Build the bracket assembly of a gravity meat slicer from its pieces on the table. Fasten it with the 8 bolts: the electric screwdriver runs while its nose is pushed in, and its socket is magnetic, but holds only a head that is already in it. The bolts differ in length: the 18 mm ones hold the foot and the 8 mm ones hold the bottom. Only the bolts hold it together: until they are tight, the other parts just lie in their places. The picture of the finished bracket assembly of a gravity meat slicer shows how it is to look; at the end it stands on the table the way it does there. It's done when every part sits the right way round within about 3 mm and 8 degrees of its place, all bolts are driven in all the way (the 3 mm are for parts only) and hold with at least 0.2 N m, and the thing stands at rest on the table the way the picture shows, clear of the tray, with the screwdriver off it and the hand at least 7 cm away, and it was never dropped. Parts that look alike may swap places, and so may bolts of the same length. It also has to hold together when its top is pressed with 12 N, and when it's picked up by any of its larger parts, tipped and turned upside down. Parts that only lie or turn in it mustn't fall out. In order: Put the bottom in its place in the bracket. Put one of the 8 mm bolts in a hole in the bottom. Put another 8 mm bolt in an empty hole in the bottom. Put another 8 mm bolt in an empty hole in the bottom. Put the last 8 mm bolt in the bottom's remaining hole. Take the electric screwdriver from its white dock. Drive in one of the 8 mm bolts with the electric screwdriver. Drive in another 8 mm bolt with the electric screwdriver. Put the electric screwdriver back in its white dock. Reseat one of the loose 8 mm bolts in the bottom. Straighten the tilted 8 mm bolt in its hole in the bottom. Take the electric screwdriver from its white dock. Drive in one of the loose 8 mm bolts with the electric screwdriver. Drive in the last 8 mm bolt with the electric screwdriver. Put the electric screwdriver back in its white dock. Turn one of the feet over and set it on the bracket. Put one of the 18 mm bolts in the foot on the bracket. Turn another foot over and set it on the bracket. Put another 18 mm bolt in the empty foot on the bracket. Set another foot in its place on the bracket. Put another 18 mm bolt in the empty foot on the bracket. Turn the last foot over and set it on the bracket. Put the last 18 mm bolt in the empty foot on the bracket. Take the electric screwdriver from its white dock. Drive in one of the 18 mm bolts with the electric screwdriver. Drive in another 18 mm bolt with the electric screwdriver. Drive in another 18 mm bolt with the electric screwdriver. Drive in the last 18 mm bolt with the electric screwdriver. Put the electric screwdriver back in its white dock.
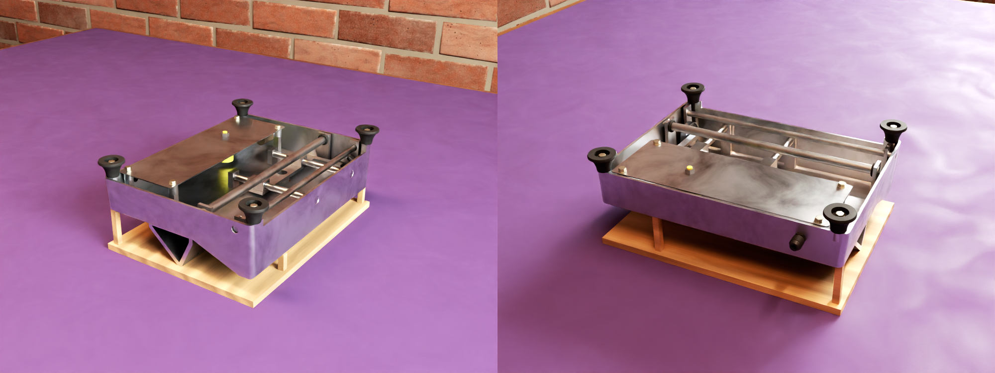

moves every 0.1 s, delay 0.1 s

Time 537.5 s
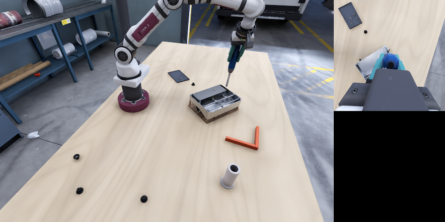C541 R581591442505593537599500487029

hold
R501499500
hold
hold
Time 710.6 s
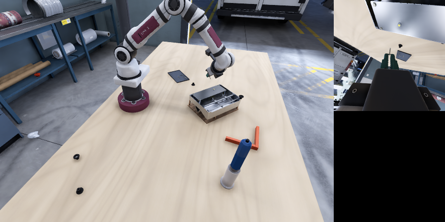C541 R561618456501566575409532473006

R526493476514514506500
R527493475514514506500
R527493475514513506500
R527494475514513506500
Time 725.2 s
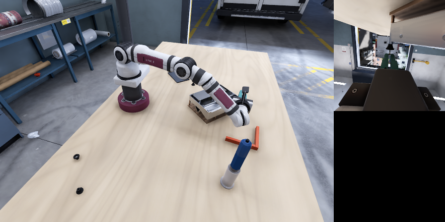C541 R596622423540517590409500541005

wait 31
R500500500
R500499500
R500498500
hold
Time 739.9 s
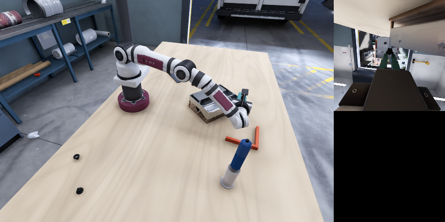C541 R596625422540517590409499541010

hold
hold
hold
hold
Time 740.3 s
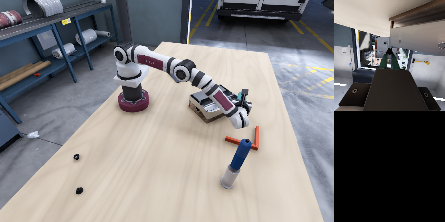C541 R596625422540517590409499541010

hold
hold
hold
hold
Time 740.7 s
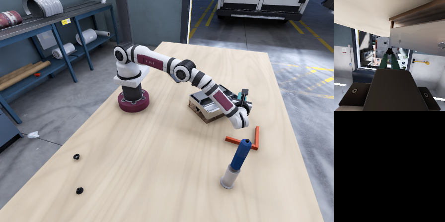C541 R596625422540517590409499541010

hold
hold
hold
hold
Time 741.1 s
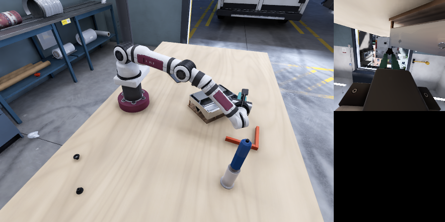C541 R596625422540517590409499541010

hold
hold
hold
hold
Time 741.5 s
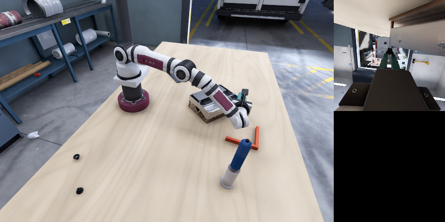C541 R596625422540517590409499541010

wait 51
R500499500
R500497501
R500496501
R500494501
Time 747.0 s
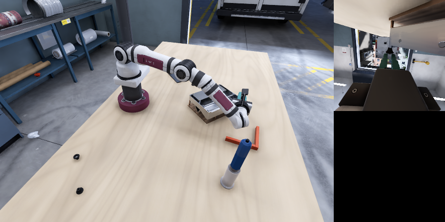C541 R596625422540517590409499541010

R500491500
R500486500
R494484496499500502526
R485484490497502506500
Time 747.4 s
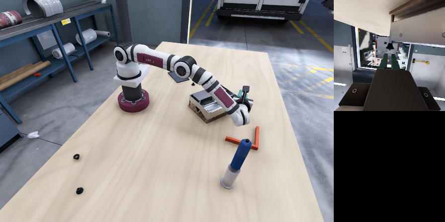C541 R596621422540517590409499541010

R473490483495503510500
R463499476494504514500
R457505470493505517500
R455507469492505518500
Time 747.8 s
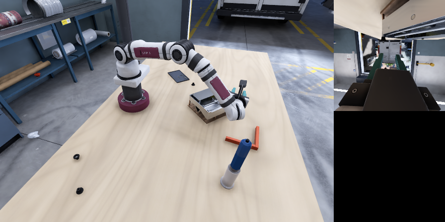C541 R586617415542528586412490546036

R454507469491505518500
R452507468491505518500
R451506468492505518500
R451507469492505519500
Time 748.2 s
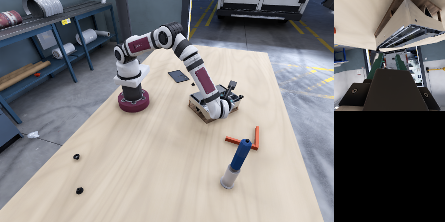C541 R567620402540548578421475556036

R451507469492505519500
R451506469492505519500
R452505468492505518500
R453504467491505518500
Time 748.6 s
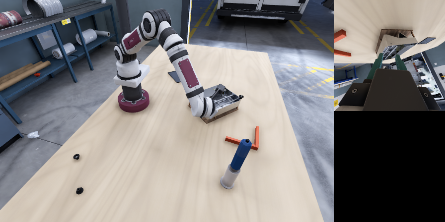C541 R547622389533565569435463566036

R453504467491505519500
R452505468492505519500
R451505469492505518500
R450503470492505518500
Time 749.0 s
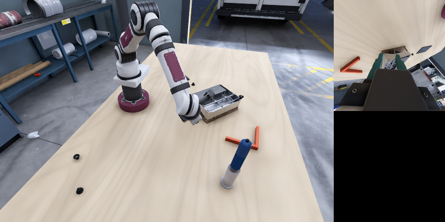C541 R527624376520579558451457576036

R450503470492506519500
R451504468491506519500
R451505467491505518500
R450503466492505518500
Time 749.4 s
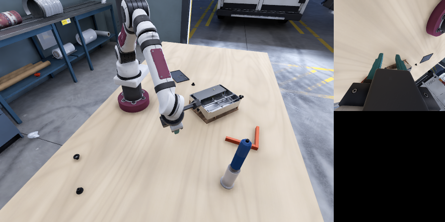C541 R506625363505588548469456584036

R450503467492506518500
R450504468491506519500
R451505469491505519500
R452505469491505518500
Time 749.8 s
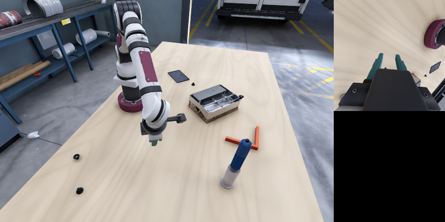C541 R483627348484591537489461591036

R452505469492506518500
R452503468492506518500
R451502468491505519500
R451501469491505519500
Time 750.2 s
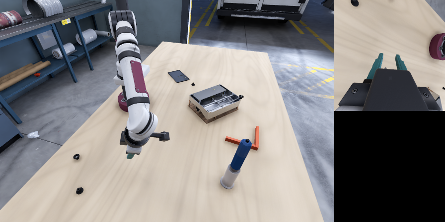C541 R466628337467589531504469595036

R451501469491506518500
R449501469491506518500
R449501471492505518500
R454501475492504517500
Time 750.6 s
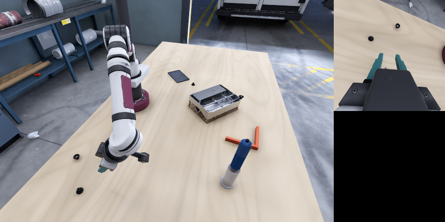C541 R445628324448582525519483597036

R462501479493504515500
R471499482494503511500
R480499485496502508500
R486501489497501506500
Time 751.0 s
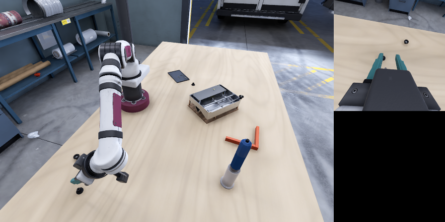C541 R429628315435573522528496596036

R491504493498500504500
R495505496
R497505497499500501500
R499505498
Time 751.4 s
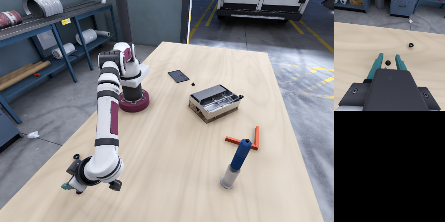C541 R425629312431569521529500596036

R500504499
R501503500
R501502500
hold
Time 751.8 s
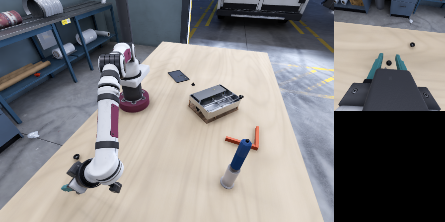C541 R425631312431569521529501596036

hold
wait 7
R500501500
R499505500
R499510500
